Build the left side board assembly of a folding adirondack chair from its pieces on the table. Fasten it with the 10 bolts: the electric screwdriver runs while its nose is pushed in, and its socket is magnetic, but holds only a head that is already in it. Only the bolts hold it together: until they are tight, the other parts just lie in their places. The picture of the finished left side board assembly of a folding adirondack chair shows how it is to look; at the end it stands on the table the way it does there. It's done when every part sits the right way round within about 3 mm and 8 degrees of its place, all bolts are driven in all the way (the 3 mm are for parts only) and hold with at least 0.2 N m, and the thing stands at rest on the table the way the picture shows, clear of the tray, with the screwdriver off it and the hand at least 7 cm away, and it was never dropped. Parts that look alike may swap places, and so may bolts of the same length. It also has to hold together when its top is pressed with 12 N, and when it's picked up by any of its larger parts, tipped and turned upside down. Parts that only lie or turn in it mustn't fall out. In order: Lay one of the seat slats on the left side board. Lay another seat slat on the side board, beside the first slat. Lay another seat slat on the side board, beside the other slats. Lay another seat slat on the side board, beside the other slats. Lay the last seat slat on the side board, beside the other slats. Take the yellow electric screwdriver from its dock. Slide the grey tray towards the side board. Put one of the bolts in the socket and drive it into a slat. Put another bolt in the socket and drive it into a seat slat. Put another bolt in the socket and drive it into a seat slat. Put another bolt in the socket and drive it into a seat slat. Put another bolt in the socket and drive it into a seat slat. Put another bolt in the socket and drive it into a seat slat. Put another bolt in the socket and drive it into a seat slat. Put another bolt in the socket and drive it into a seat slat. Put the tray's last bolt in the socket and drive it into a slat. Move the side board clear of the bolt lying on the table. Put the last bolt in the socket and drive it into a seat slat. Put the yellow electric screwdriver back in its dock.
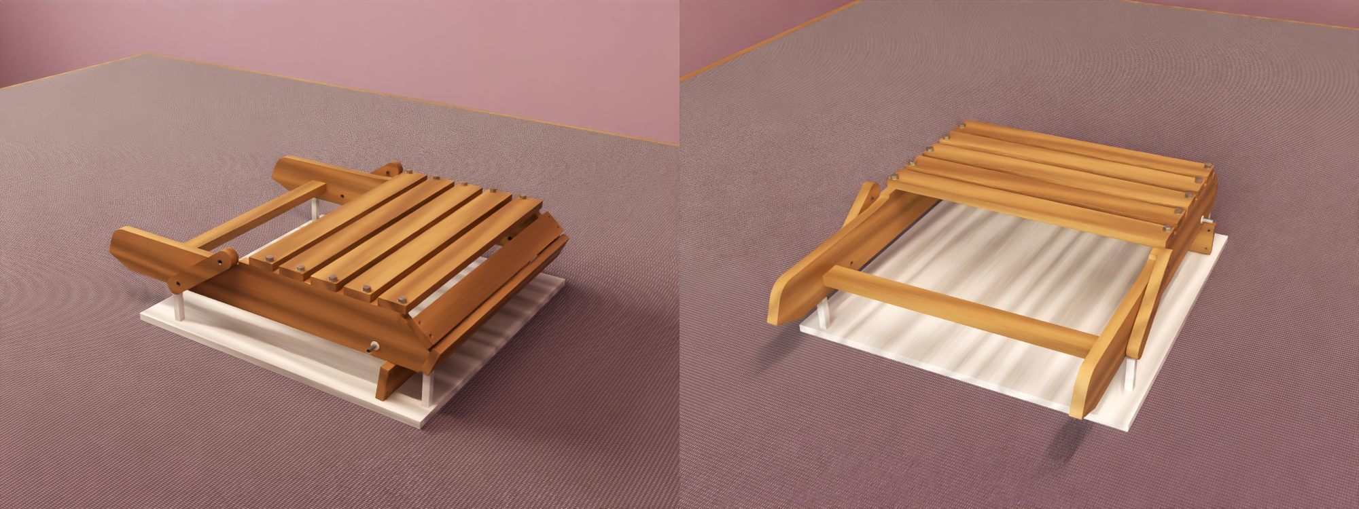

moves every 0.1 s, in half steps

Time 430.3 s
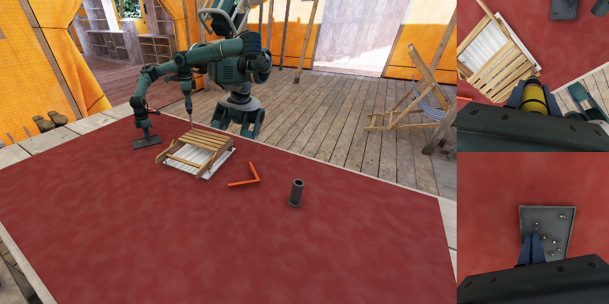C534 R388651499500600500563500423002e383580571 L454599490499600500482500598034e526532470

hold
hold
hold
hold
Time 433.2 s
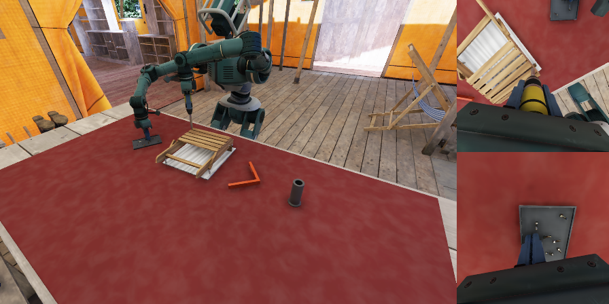C534 R388651498500600500563500423002e383580571 L454600491498600499482500598034e526532470

hold
hold
hold
hold
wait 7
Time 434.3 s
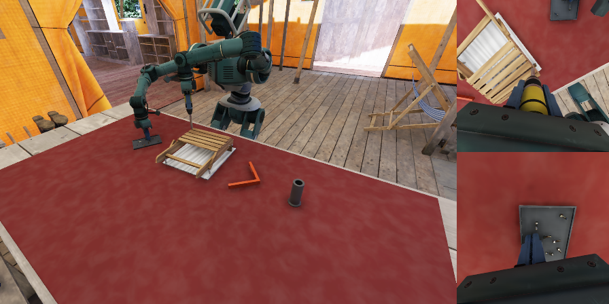C534 R388651498500600500563500423002e383580571 L454600491498600499482501598034e525531470

R500498500
R500492500 L502502501
R500484500 L502498501
R501474498500504500500e496482502 L502498501
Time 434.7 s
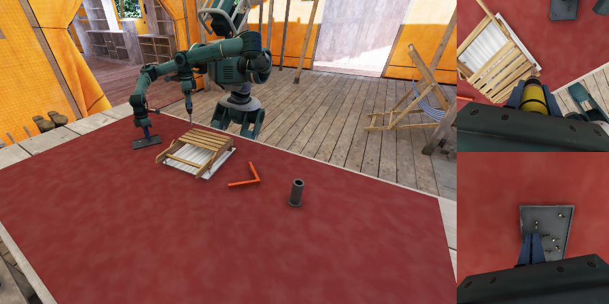C534 R388649498500600500563500423002e383579571 L454599491498600499482500598034e526531470

R505464497500512497500
R511462493497526495500
R516468490495540490500
R523478485496558486500
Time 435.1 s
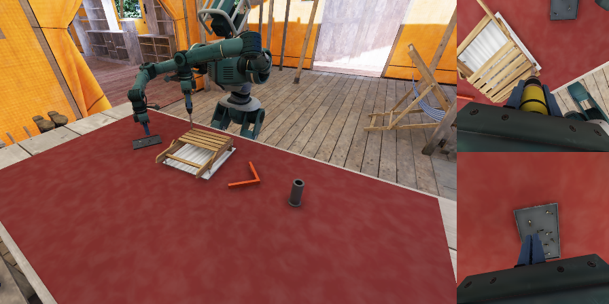C534 R390641497504600497544495410002e382576572 L454599491499600500482500598034e526532470

R531486482496570483500
R535488480497576479500
R535488480498578477500
R534488482501578477500
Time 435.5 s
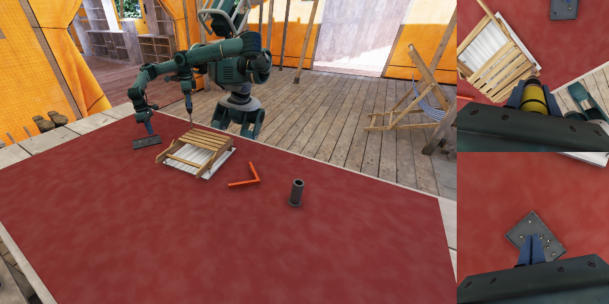C534 R398639493515598490490491401002e382577572 L454599491499600500482500598034e526532470

R534490482502578476500
R536490483506578474500
R536492483509578471500
R534492482510576469500
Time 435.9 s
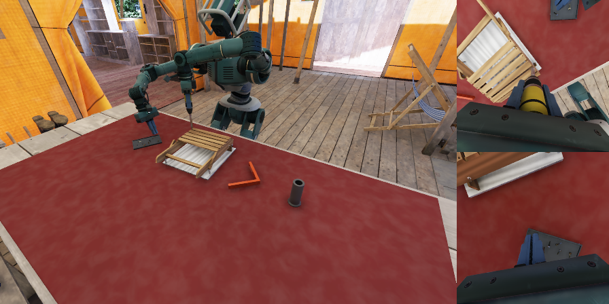C534 R405637489526595483438503422002e382579573 L454599491499600500482500598034e526532470

R532490480512574471500e500502500
R532488480513572469500 Le497494500
R532486480516570469500
R531488482519570466500
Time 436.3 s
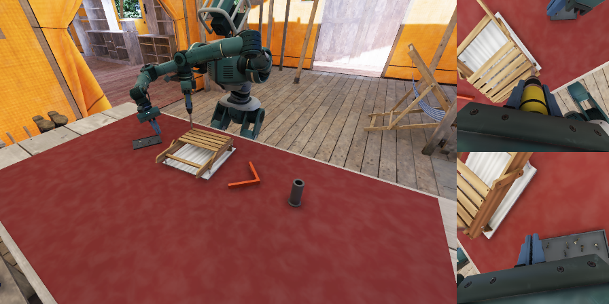C534 R412634485536590476411526464002e383579572 L454599491499600500482500598034e525530470

R534488482520572464500
R534488482521570463500
R534488482524568463500
R532488480527566460500
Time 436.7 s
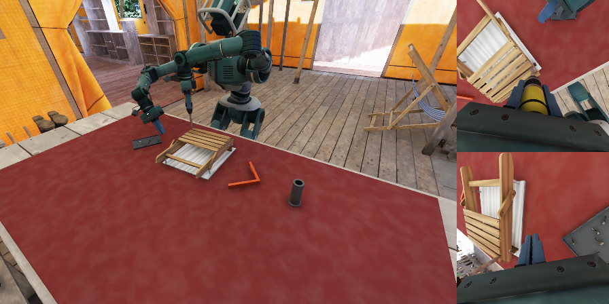C534 R419631481546583469416552515002e383581572 L454599491499600500482500598034e525531470

R532486480528564458500
R534486482531564458500
R533486483532562456500
R533486483532560456500
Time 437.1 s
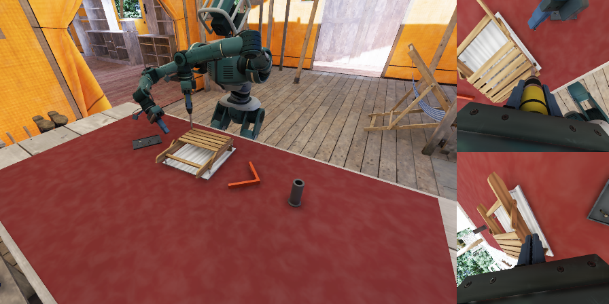C534 R426628476555575463453565560002e384583571 L454599491499600500482500598034e525530470

R531486482532556456500
R532486480536554455500
R532488480539554451500
R531488482539552451500
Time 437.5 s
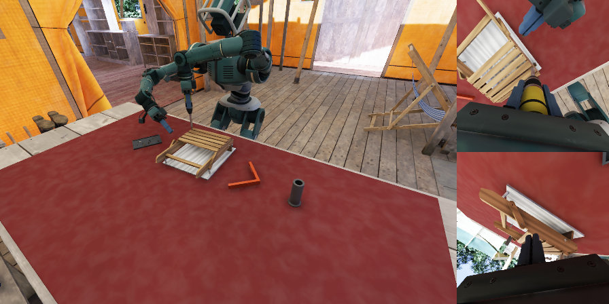C534 R433625472563565457502553585002e385585570 L454599491499600500482500598034e525530470

R530488483539548454500
R519492490525528471500
R508498496510510488500
R500500500
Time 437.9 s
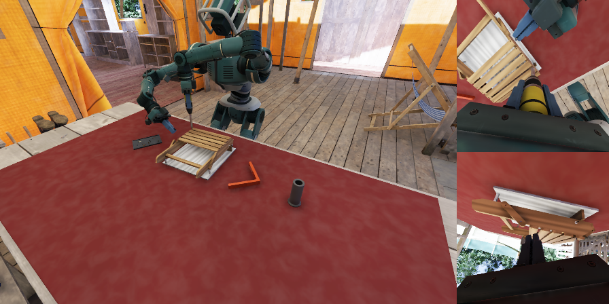C534 R436624470567560455526538589002e386586569 L454599491499600500482500598034e525530470

R498500499500500500500
hold
R500500500
R503498500501502498500
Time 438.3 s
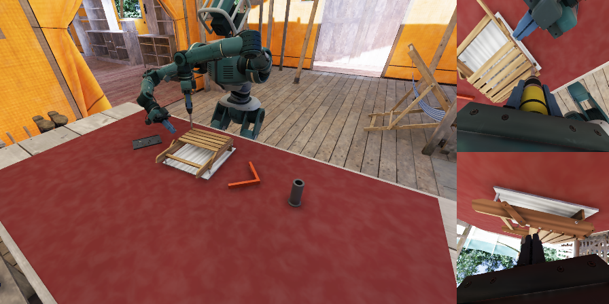C534 R436624470567560455526538589002e386586569 L454599491499600500482500598034e525530470

R512494495516518482500
R525490489531534463500
R533494483536536457500
R534502479531528463500
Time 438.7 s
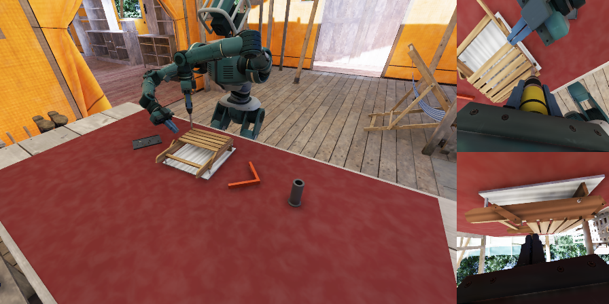C534 R441623467570553452550511586002e387586568 L454599491499600500482500598034e525530470

R534514479521518476500
R530522481512510486500
R523524485
R515524492501502498500
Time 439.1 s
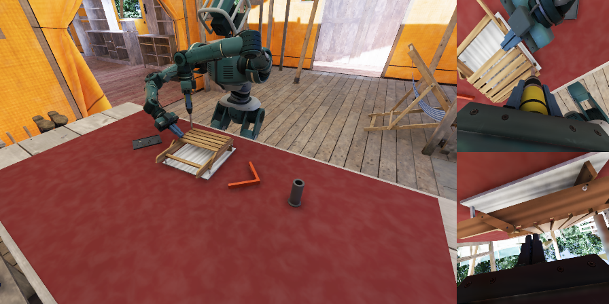C534 R446627464572550452556499583002e390590564 L454599491499600500482500598034e525530470

R505522497
R501518498
R498512499
hold
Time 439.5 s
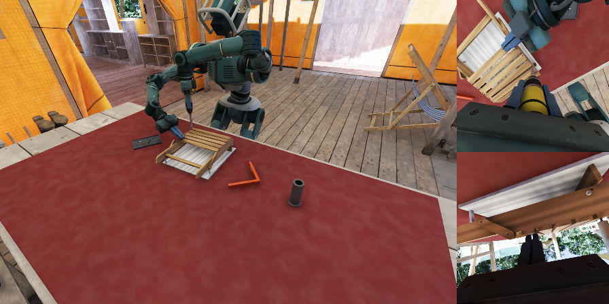C534 R447629463572549451557500582002e391591563 L454599491499600499482500598034e525530470

hold
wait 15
L500500500
L500496500
L500490500
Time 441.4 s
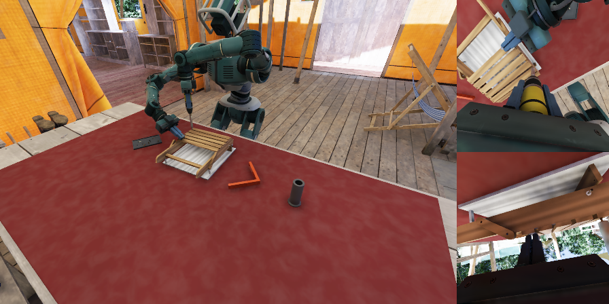C534 R447629463572549451556499583002e391592563 L454599491499600500482500598034e525530470

L500486500
L500482500
L497482500
R499506502 L491478498
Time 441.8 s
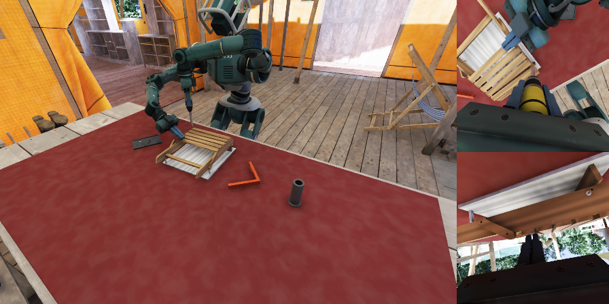C534 R447629463572549451556499583002e391591563 L454596491499600500482500598034e526530471

R497502503 L484474497
R492492506500500500500 L470472498
R486484514497500495500 L456472499
R474480528490500487500 L449476498
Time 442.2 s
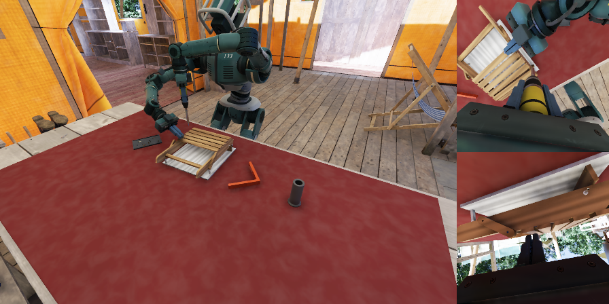C534 R445628465572548450557499582002e390591565 L448590491499600500482500598034e521528473

R461484543486500480500 L446480499
R448490555482500474500 L443480502
R441492563481500470500 L443480502
R445496558482500474500 L450488500
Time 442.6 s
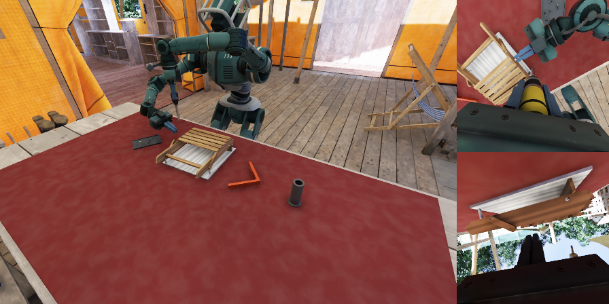C534 R435625476579529446557499582002e387599580 L437586491499600500482499598034e511529478

R453500549486498480500 L461496496
R466500534490498487500 L476502498
R478500523 L488506498
R488498514 L496508499
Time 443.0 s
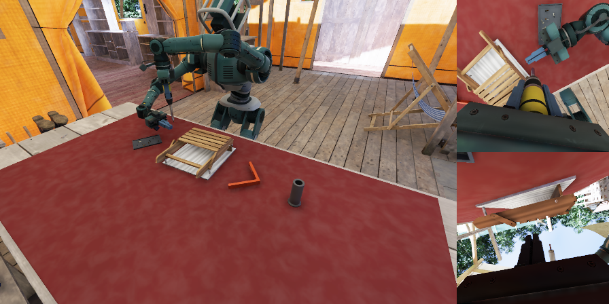C534 R428625484581517444556500583002e387603589 L431587491499600500482500598034e506531480

L498506499
R499500502
hold
hold
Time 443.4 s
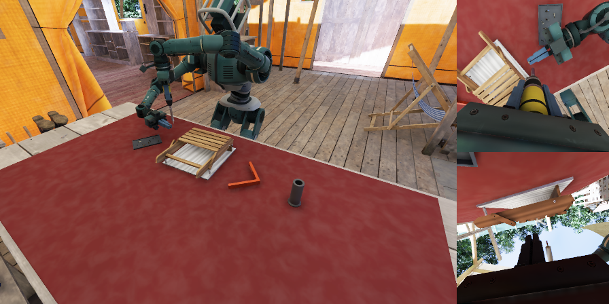C534 R427625484582517445556500583002e387603589 L431588490499600500482500598034e506531480

hold
hold
hold
hold
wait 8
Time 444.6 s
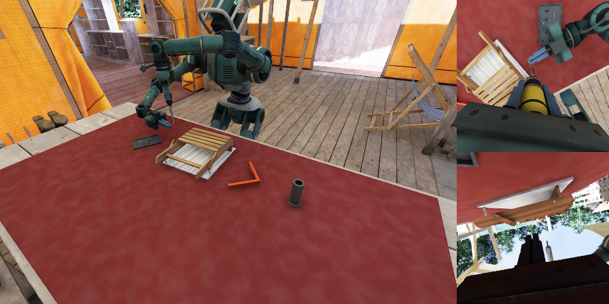C534 R427625484582517445556500583002e387603589 L431588490499600500482500598034e506531480

hold
hold
hold
hold
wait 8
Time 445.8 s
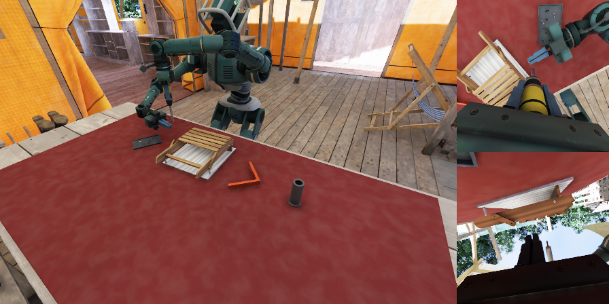C534 R427625484582517445556500583002e387603589 L431588490499600500482500598034e506531480

L500498497
L497498495500498500500
L493498489500496500500
L490500484500494500500
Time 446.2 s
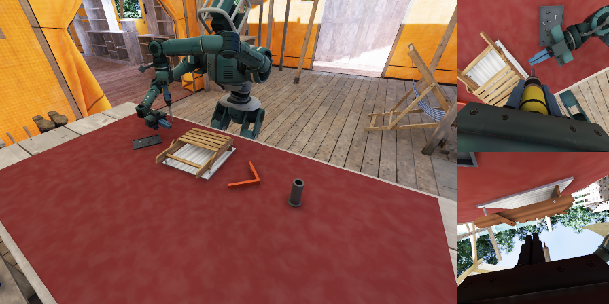C534 R427625484582517445556500583002e387603589 L430588489499600500480500598034e505532481

L488500480500494500500
L488502480500494500500
L489502482
L493502489499498502500
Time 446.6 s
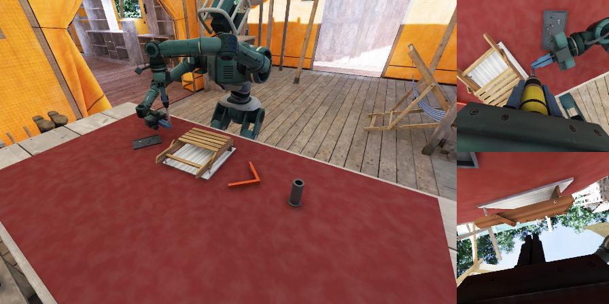C534 R427625484581517444557500582002e387603589 L428588485499600501477499597034e503534481

L497504495
R502496501 L500504497
L500504497499500502500
hold
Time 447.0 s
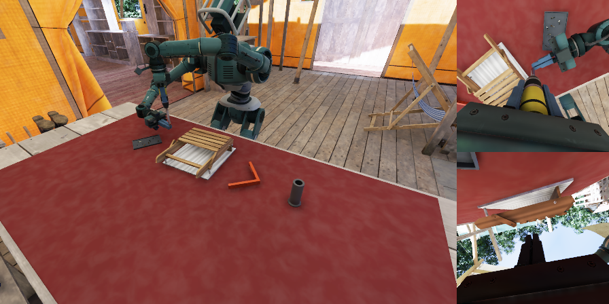C534 R427625484581518444557500582002e387603589 L428588485499600501476499597034e503534481

L498506499
hold
L498506499499498502500
L498504499499492502500
L500504500499486502500
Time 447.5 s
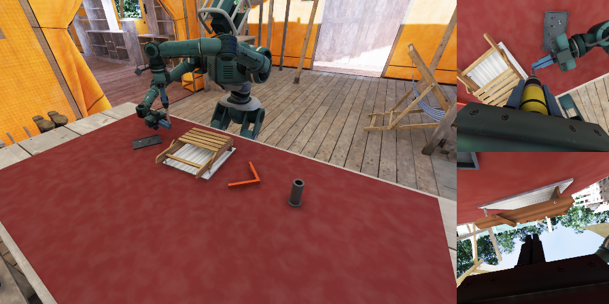C534 R427625484581518444556500583002e387603589 L427589485499600501474498597034e503534481

L502504501497482503500
L500504503499482502500
L499504502499484502500
L496504502499484502500
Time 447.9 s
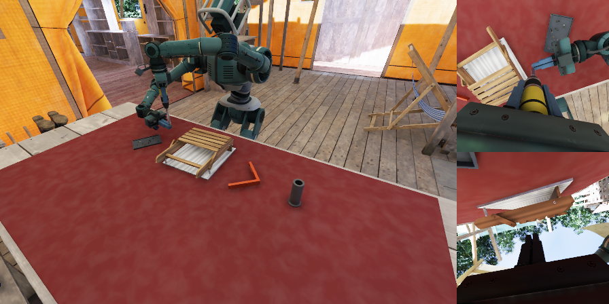C534 R427625485581518445556500583002e387603589 L428589485499600501462499593034e503533481

L497504500499482502500
R500496500 L496504499499492502500
R500496500500500497500 L498506499499524502500
L500508500499540502500
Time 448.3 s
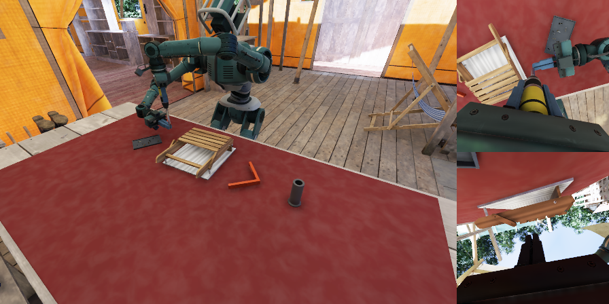C534 R427625484581517444556499583002e387603589 L427589485499600501462499592034e503534481

L500508500499512502500
L499506502499484502500
hold
L499504502499498502500
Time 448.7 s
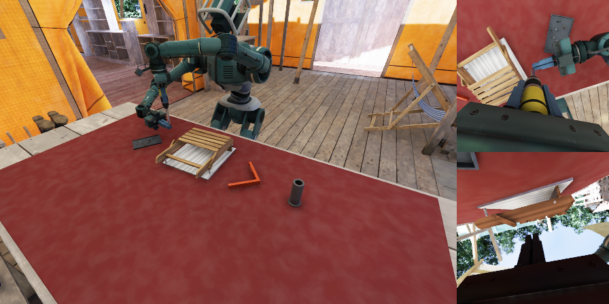C534 R427625484581517445556499583002e387603589 L427589485499600500463499593034e503534481

hold
hold
R502496501498500499500
hold
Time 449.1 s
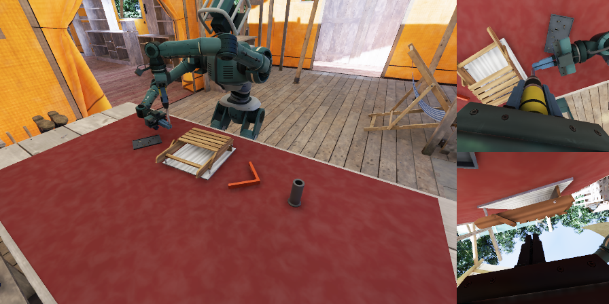C534 R427625484581517444557499582002e387603589 L427589485499600500464499593034e503534481

hold
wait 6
L497504500499502502500
L497504500499504502500
L497504500500504503500
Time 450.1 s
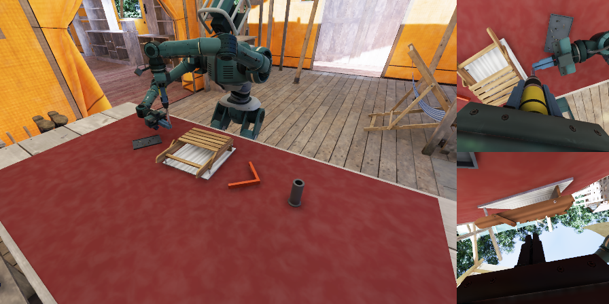C534 R427625484581517444557499582002e387603590 L427589485499600500465499594034e502534481

L499506502500504503500
L499506502500506503500
hold
L497508503499502502500
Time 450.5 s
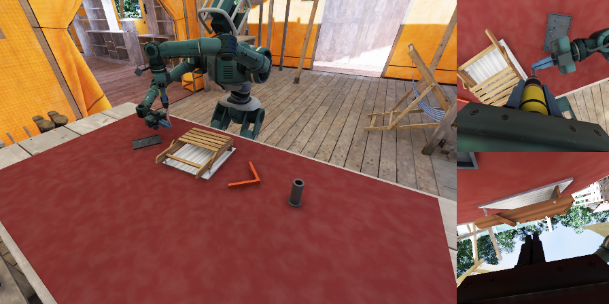C534 R427625485581517444557499582002e387603590 L427589485499600501468499595034e503534481

L499508502
L500508503
R500496500 L500506503499494502500e503494503
L497506503499486502500
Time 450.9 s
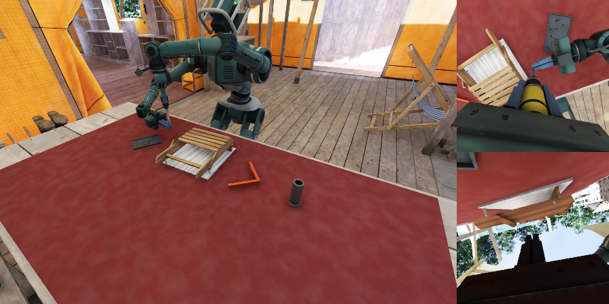C534 R427625485581517445556499583002e387603590 L427589485499600500465499594034e503534481

L496506502499484502500
L496508499500484503500
L498508499500482503500
L500506497499482502500
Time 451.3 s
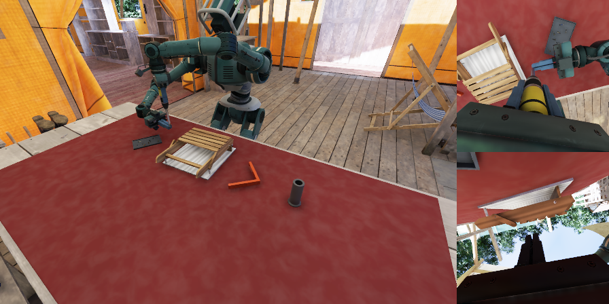C534 R427625484581517444557499582002e387603590 L427589485499600501454499589034e503533482

L501506498499482502500
hold
L500506500499518502500
L500506500497540500500
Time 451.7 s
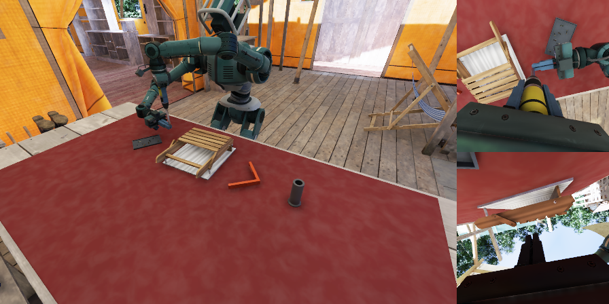C534 R427625484581517444557499582002e387603589 L427589485498600501456499590034e503533482

L499508502497520500500
L499510502499486502500
L499506502
L500504500499496502500
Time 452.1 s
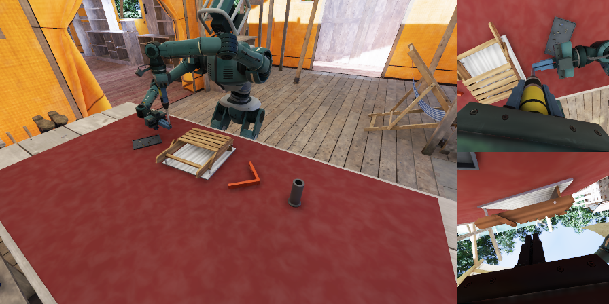C534 R427625485581517444557499582002e387603590 L427589485498600501455499589034e503533482

L500504500499504502500
hold
hold
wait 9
L500506500500502500500
